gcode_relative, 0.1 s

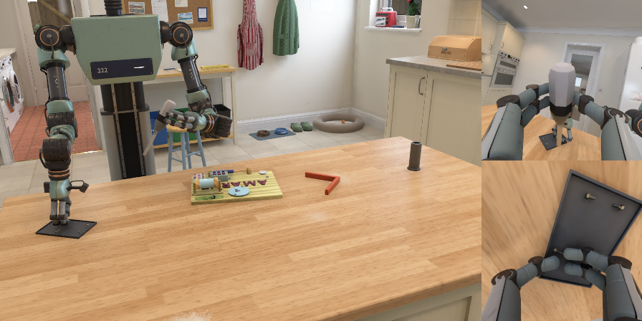R 543 -258 7, 3 -8 -100, 98 -21 5, 5, tips 0 -12 130, 12 11 131, -12 10 131. L 499 95 298, 35 -87 35, -94 -30 18, 27, tips 0 22 144, 12 -22 146, -12 -22 146. Base. Camera 1845 -94 617, -89 29 -34, 32 95 -4

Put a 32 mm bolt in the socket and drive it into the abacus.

T1 G91 G1 X0.0 Y-0.1 Z-1.0 A0.0 B0.0 C0.0 S5.4
T2 G91 G1 X0.0 Y0.0 Z0.0 A0.0 B0.0 C0.0 S12.5
